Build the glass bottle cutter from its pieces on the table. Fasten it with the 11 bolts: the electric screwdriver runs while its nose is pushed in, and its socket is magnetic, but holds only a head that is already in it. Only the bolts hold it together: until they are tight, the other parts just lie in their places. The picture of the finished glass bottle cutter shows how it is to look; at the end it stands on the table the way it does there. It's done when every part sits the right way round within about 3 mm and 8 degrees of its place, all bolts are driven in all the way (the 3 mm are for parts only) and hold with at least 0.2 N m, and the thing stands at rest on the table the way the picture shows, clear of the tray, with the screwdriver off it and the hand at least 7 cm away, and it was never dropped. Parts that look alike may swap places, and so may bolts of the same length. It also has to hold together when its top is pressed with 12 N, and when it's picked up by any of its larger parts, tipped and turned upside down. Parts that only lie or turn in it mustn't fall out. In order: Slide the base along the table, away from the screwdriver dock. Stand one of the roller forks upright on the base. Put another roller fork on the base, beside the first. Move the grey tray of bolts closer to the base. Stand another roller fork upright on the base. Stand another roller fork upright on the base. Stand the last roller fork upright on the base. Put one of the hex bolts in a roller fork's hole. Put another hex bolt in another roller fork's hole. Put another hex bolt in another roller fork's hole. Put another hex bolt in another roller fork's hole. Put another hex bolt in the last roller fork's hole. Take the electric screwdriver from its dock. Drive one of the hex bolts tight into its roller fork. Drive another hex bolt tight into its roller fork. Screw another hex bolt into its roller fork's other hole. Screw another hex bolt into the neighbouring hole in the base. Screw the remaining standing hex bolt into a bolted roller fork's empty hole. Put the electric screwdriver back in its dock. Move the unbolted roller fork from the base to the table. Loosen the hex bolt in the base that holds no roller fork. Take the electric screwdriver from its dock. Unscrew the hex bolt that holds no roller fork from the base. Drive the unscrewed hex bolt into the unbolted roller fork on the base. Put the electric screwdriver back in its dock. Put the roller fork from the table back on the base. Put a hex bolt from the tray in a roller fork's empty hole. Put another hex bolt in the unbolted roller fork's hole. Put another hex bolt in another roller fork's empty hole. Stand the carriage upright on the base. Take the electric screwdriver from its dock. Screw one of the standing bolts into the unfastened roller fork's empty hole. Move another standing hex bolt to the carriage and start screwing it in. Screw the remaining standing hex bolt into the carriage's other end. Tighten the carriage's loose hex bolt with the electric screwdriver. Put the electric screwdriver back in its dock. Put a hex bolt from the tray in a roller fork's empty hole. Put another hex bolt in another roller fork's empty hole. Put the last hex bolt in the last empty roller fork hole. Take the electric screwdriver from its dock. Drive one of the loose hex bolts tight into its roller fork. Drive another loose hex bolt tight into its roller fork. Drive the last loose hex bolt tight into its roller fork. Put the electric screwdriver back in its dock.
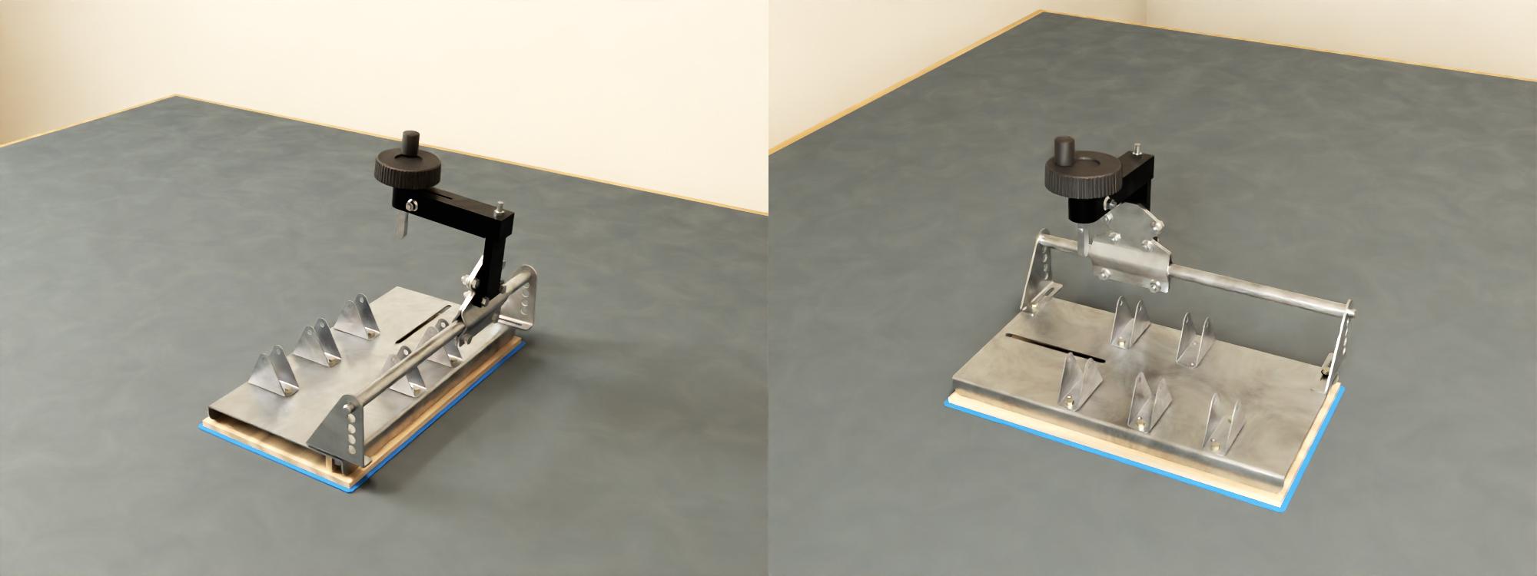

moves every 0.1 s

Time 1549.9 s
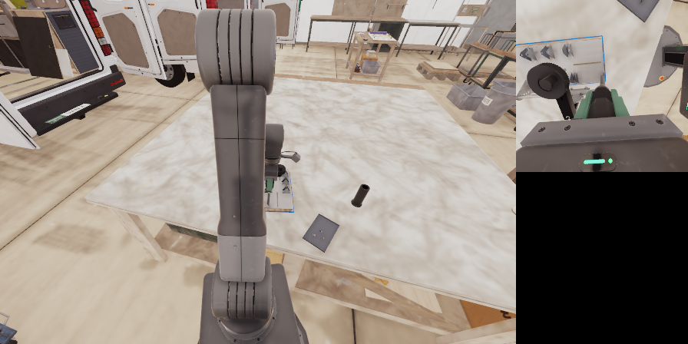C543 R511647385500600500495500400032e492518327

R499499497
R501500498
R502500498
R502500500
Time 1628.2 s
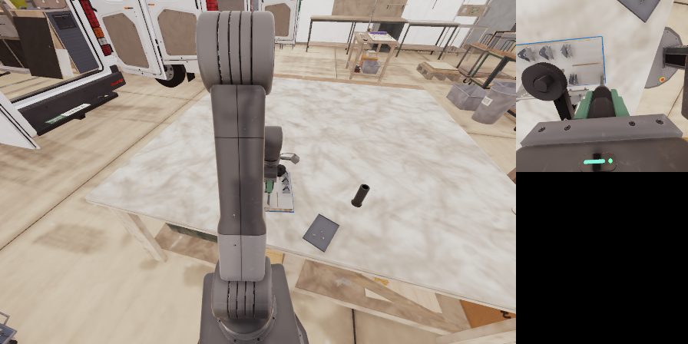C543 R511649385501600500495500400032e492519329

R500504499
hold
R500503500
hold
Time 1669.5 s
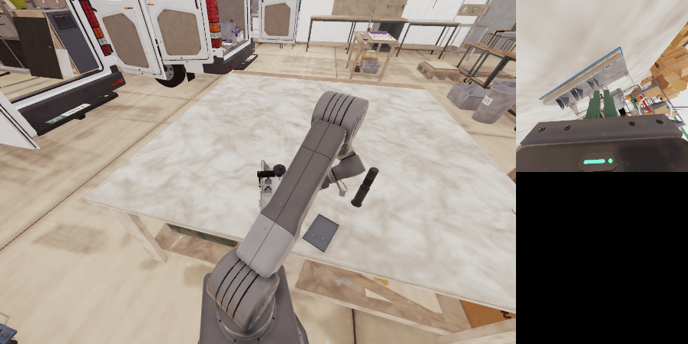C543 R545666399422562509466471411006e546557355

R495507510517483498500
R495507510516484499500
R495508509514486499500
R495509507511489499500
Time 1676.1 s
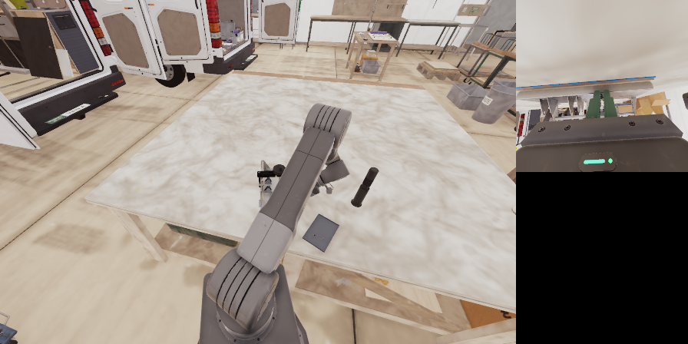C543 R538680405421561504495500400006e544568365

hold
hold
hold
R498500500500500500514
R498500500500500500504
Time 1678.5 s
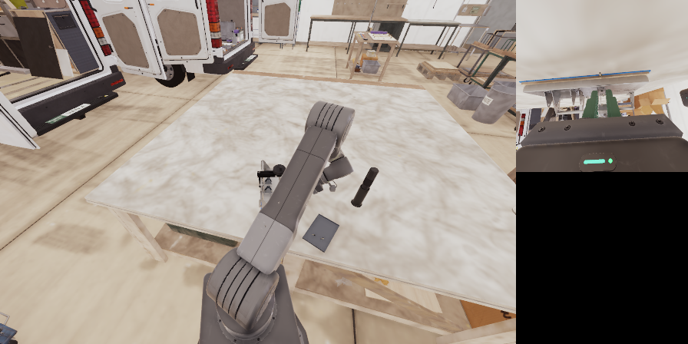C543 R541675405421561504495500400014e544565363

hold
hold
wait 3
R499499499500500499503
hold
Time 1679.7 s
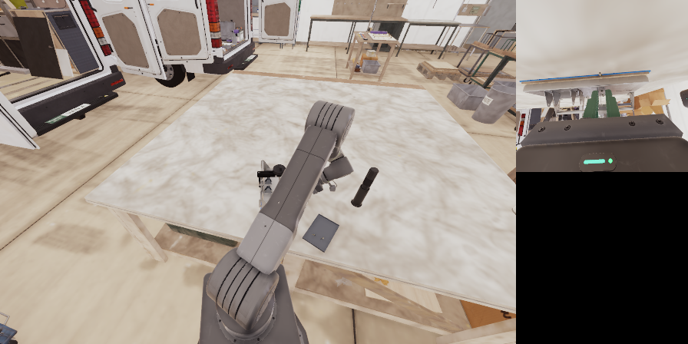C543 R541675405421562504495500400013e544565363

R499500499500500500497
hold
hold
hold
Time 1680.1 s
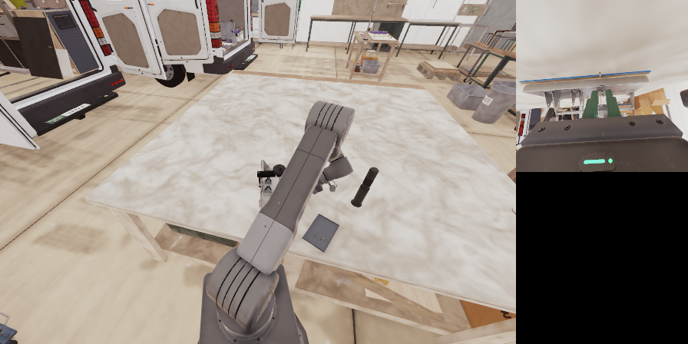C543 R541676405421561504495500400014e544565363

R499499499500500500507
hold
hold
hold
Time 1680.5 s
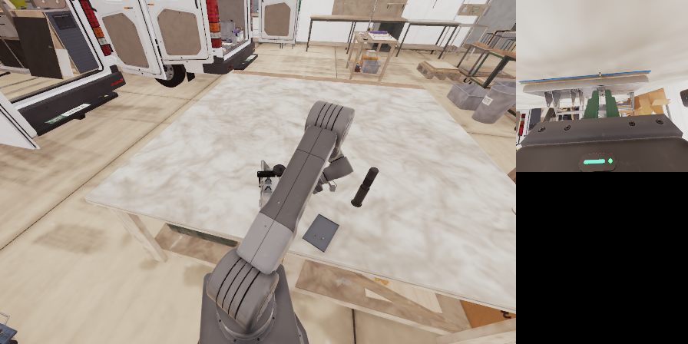C543 R541676405421561504495500400011e544565363

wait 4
R500499499500500500503
hold
hold
hold
R499499500500500500503
R499499500500500500497
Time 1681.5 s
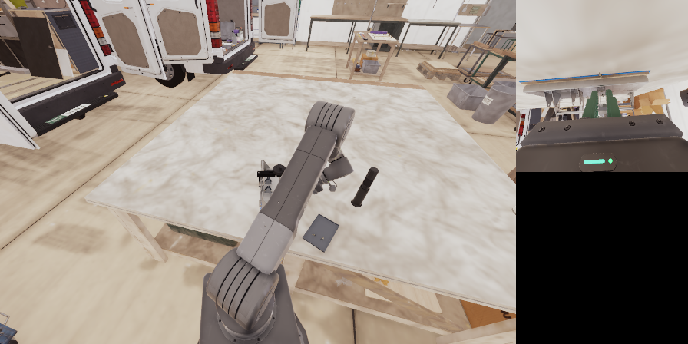C543 R541676405421561504495500400014e544565363

R499499499
hold
hold
hold
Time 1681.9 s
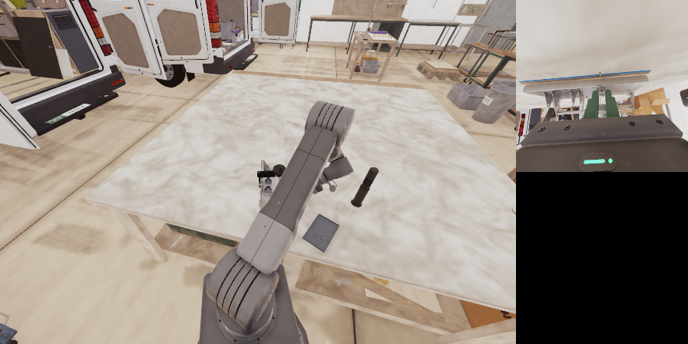C543 R541675405421561504495500400011e544565363

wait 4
R499499499500500500503
hold
hold
hold
R500499499500500500497
hold
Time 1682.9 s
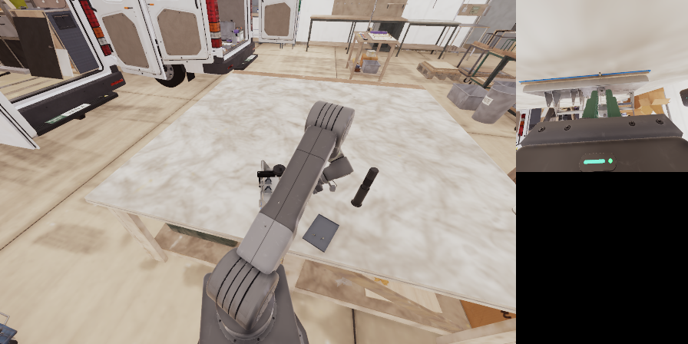C543 R541675405421561504495500400014e544565363

hold
hold
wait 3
R499499499501500500503
hold
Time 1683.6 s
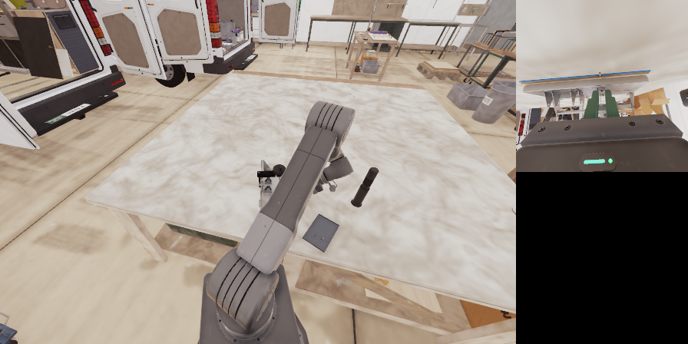C543 R541675405421561504495500400011e545565363

hold
hold
R499499499500500500497
hold
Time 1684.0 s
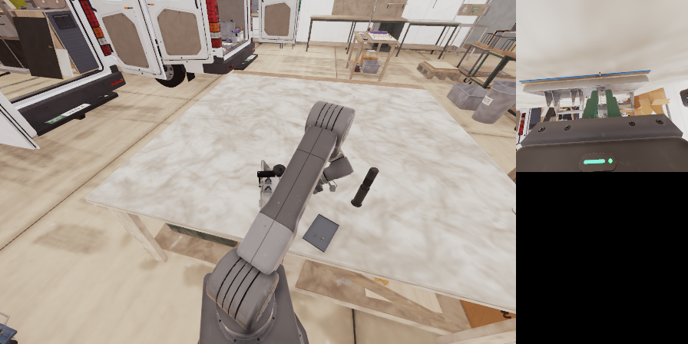C543 R541675405421561504495500400014e545565363

hold
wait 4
R499500499500500499503
hold
R499499500500500500500
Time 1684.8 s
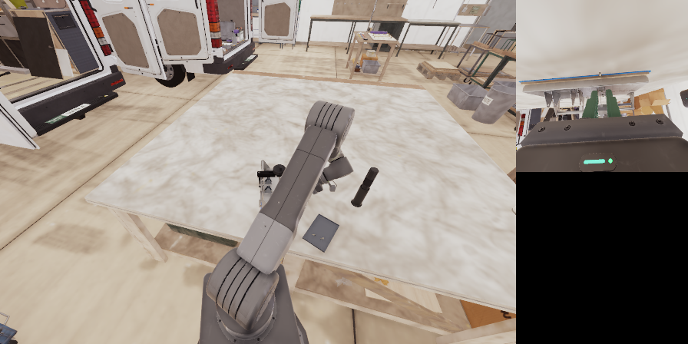C543 R540676405421562504495500400014e544565363

R500499500500500500497
R500499499
hold
hold
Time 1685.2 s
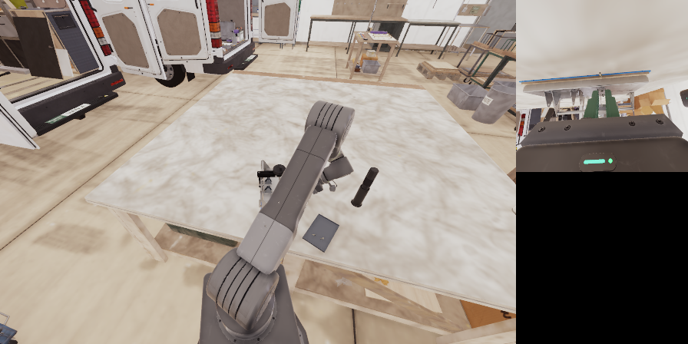C543 R541675405421562504495500400011e544565363

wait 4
R499499499500500500503
hold
hold
R499499499500500500497
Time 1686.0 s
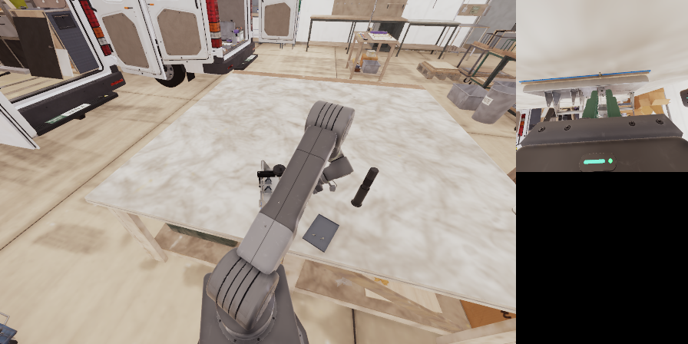C543 R541675405421561504495500400014e544565363

hold
hold
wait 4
R500499499500500500503
hold
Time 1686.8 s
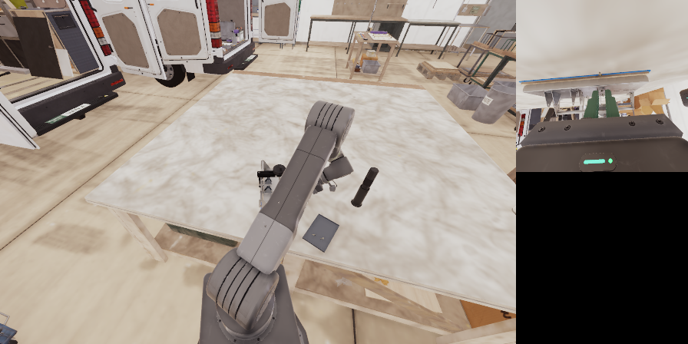C543 R541675405421561504495500400011e544565363

hold
R499500499500500500497
hold
hold
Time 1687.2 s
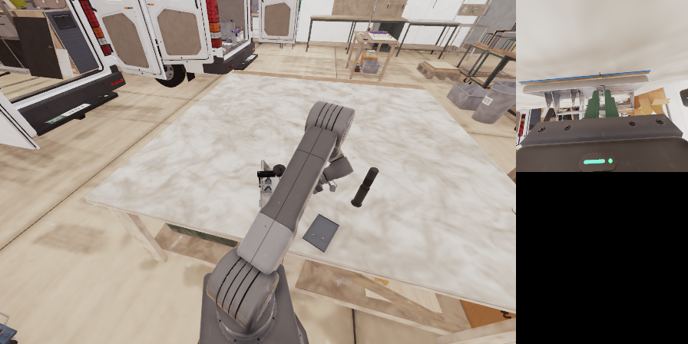C543 R541676405421561504495500400009e544565363

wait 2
R499498499
R500496499501500499500
R500495499500500497507
R501495500500500493500
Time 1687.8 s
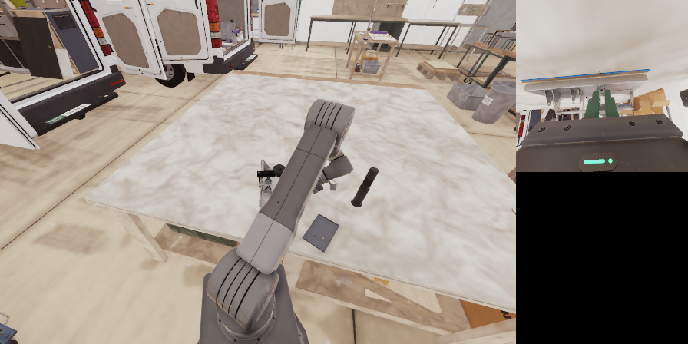C543 R541674405423564504495500400009e544564362

R500496500500500489500
R500499499499500484500
R501502499499500481500
R502503499499500479500
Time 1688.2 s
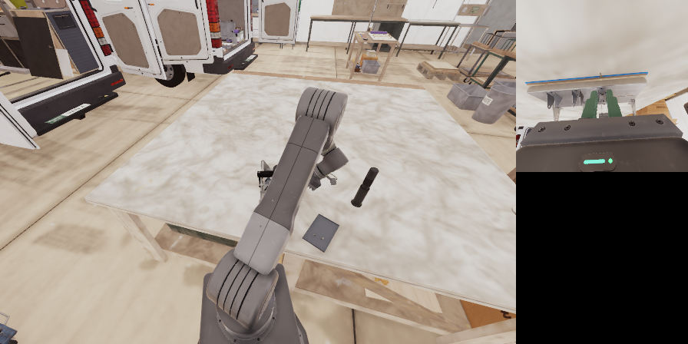C543 R541674405437578503495500400016e537556361

R502503499499500479500
R501503499499500479500
R502503499499500479500
R503502499499500479500
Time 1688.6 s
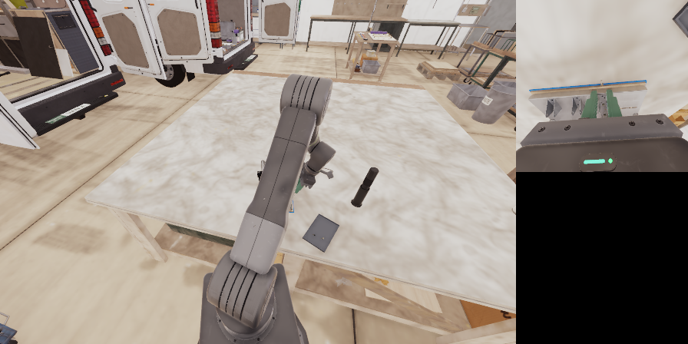C543 R543676405463593502495500400016e526548360

R503502499499500480500
R502504500499500483500
R501506500500500488500
R500506499500500493500
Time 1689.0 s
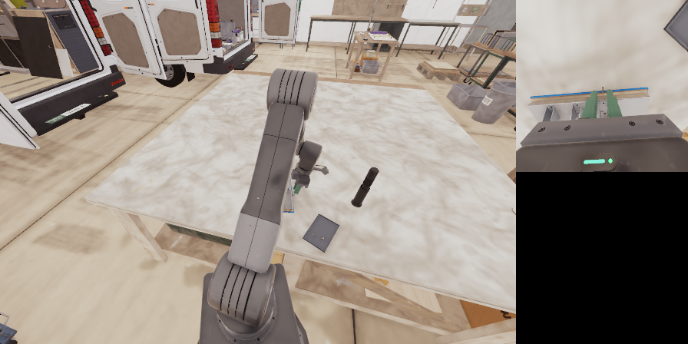C543 R544678405488599501495500400016e518545360

R500504498500500496500
hold
hold
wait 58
R499501499500500500497
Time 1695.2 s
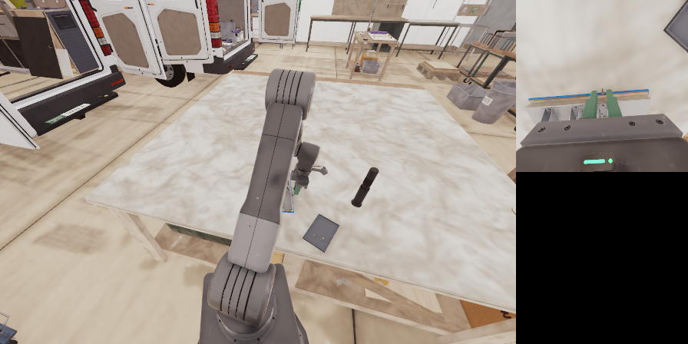C543 R544679405490599501495500400016e517545361

R499504498
R499507498
R499509499
R498510500
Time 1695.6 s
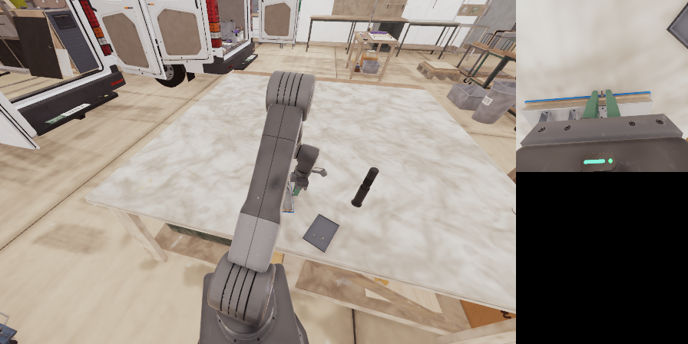C543 R544682405490599501495500400013e518547363

R498508500
R499506499
R499503499
R499502499500500500503
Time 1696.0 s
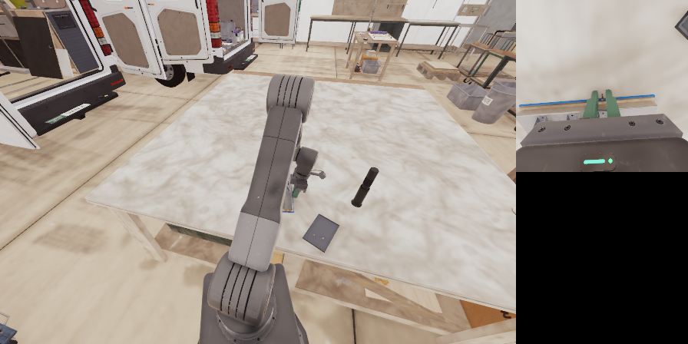C543 R544685405490599501495500400013e518549364

R499500499
hold
hold
R500500499500500500496
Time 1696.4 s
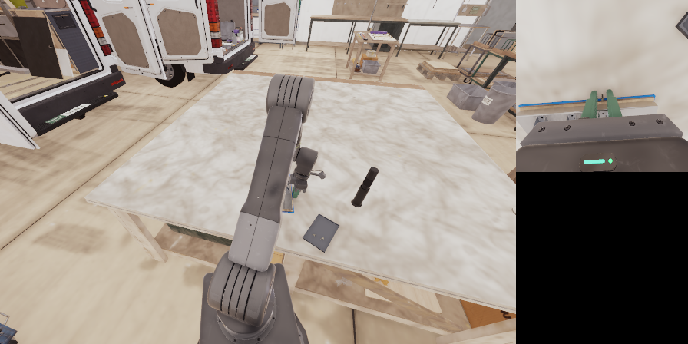C543 R544686405490599501495500400016e518549364

hold
hold
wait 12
R499499499500500500497
R499499499500500500508
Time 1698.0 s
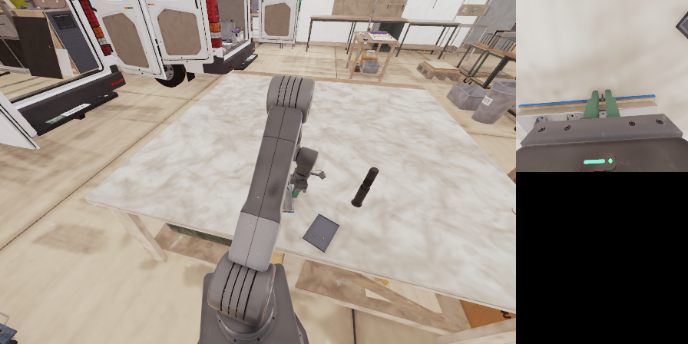C543 R544686405490599500495500400012e518549364

hold
R500500499500500500497
hold
R500500500500500500497
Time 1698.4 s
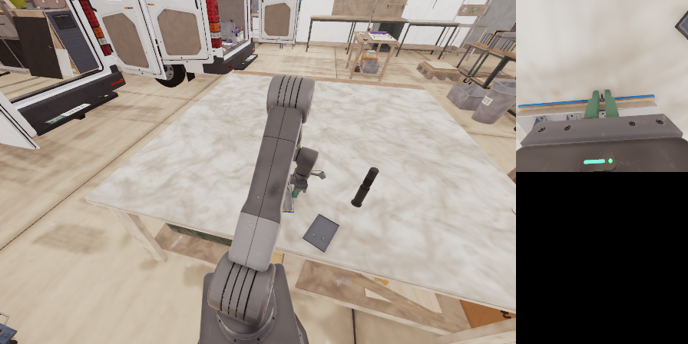C543 R544686405489599500495500400010e518549364

hold
hold
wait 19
R500498499
R501495500
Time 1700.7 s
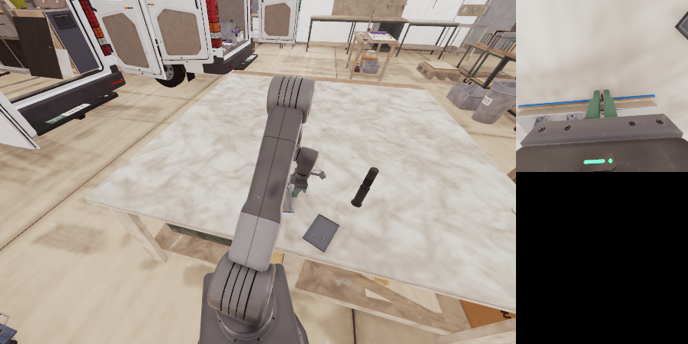C543 R544685405489599500495499400006e519549364

R502490500
R504484499
R506482498
R506485499
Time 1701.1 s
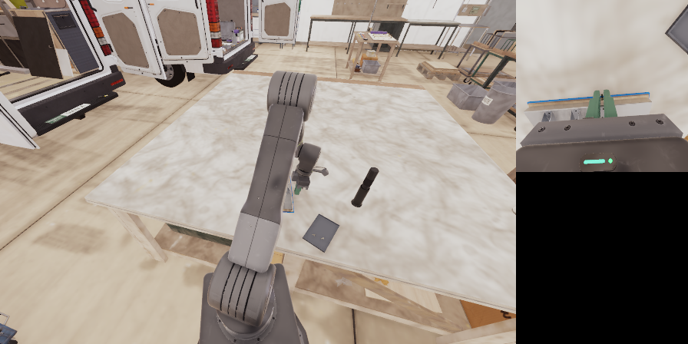C543 R546680405489599500495500400006e519546361

R503491499
hold
hold
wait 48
R500498499
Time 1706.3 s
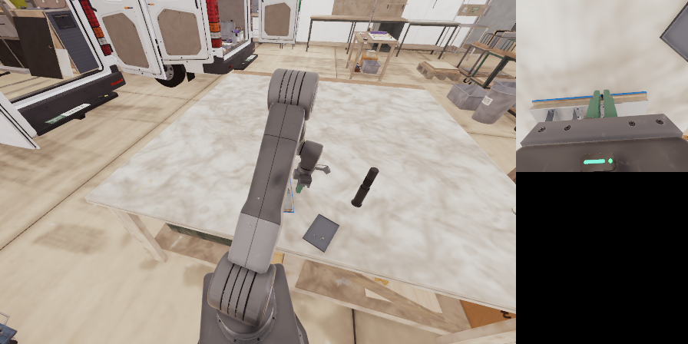C543 R547678405489599500495500400006e519545360

R501496498501501499500
R502494493501502499500
R506490485500503500500
R511489476500505500500
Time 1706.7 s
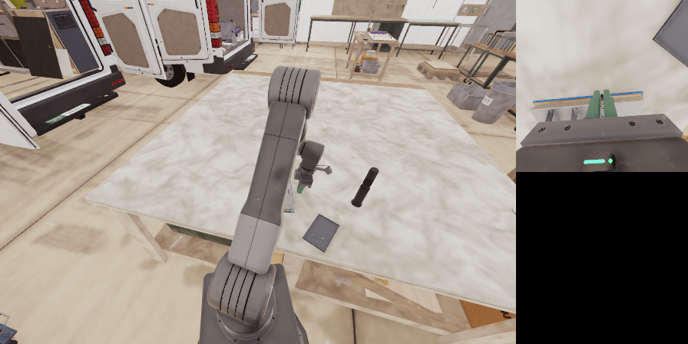C543 R548676402490600501492500400006e519543358

R518490468500508500500
R522493461500510500500
R523496457500510500500
R522499455500510500500
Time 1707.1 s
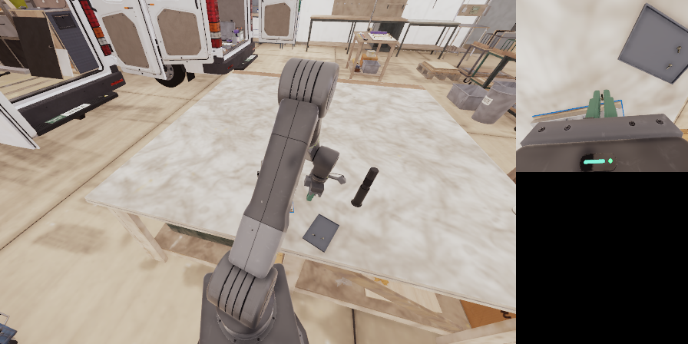C543 R557673387490599503479500402006e525537349

R521501454499510500500
R520504455499510500500
R520509459500509500500
R518512464500508500500
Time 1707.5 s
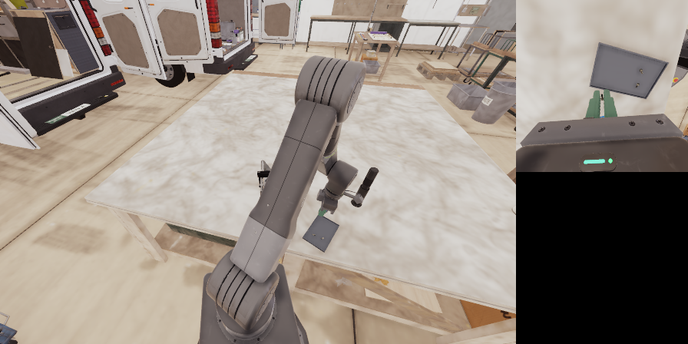C543 R566675369490599504466500406006e533536342

R514514473500506499500
R509512483499504499500
R503510491
R500507496
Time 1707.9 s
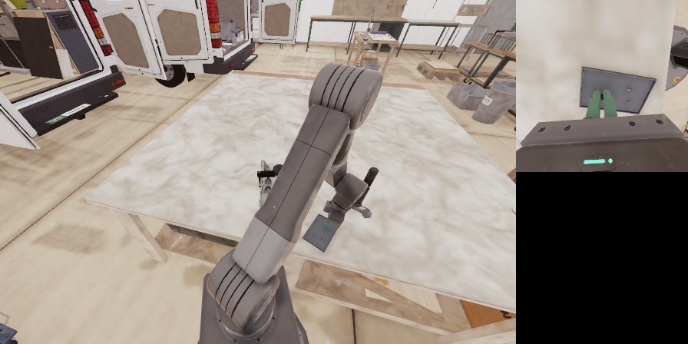C543 R570680360490599504459500409006e539538341

hold
hold
hold
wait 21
R499501499
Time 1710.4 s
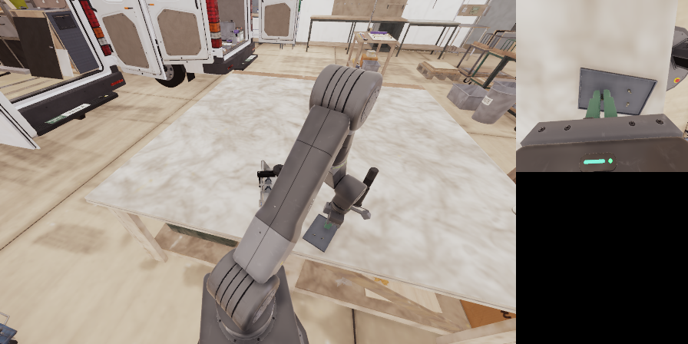C543 R570681360491599504460500409006e539539341

R499502499
R499504500
R499506501
R499507500
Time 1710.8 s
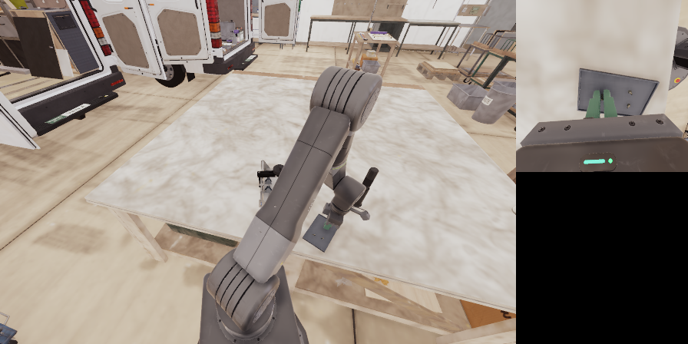C543 R570683360491599504460500409006e540540342

R500505499
R499504499
R499503499
hold
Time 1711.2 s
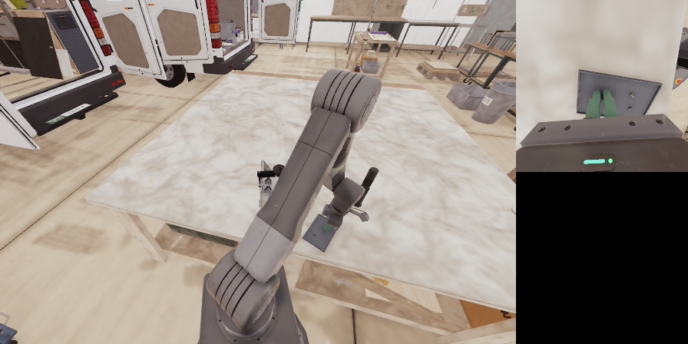C543 R570685360491599504460500409006e541541343

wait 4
R499502499500500500506
hold
hold
hold
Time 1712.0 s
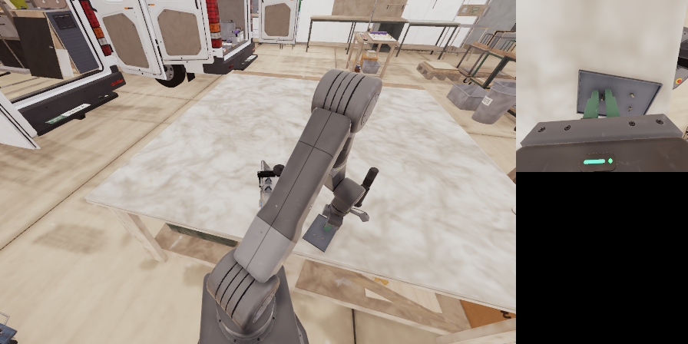C543 R570685360491599504460500409012e541541343

hold
R499501499
R499498499500500500504
R499493498
R499486498
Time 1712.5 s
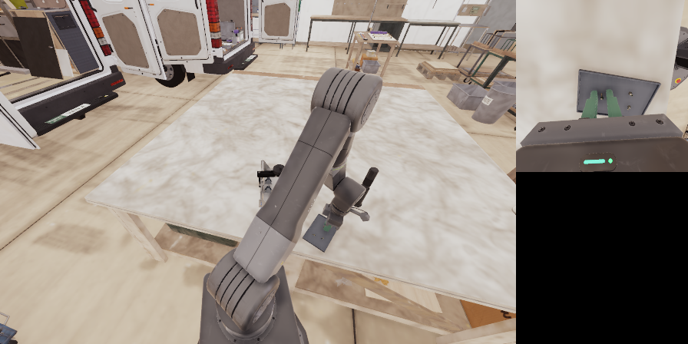C543 R570683360491599504460500409016e540541342

R499484499
R499488500
R499494500
R500497500
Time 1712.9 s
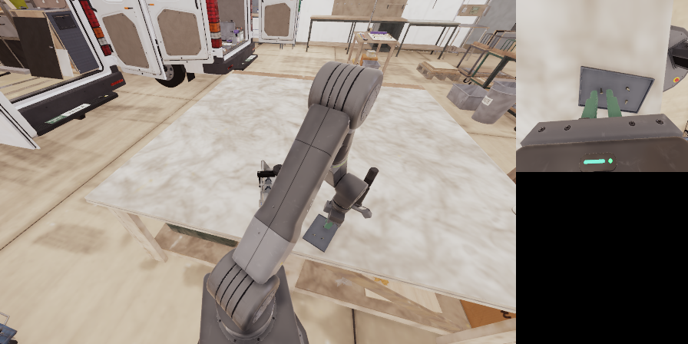C543 R570679360491599504460500409016e538537340

hold
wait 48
R499498499
R499496500500500499500
R499495500498500496500
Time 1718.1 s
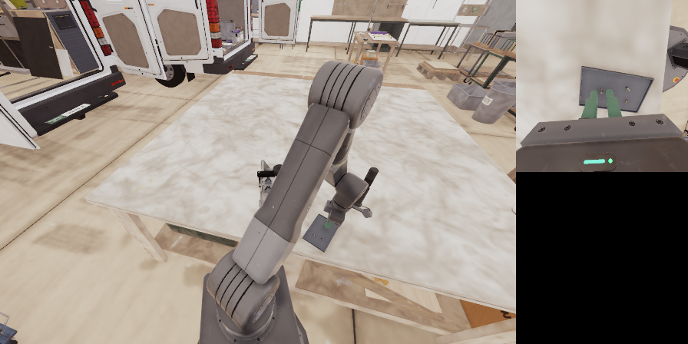C543 R570678360491600504460500409016e537537339

R499495499496500492500
R499496499494500487500
R499498499493500483500
R499500499492500481500
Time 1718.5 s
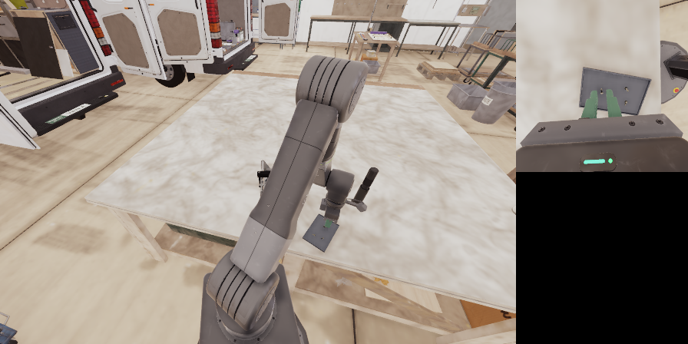C543 R570677360508600496459499409016e531535342

R499501500492500481500
R498501501492499481500
R498501500492499481500
R499500500493500480500
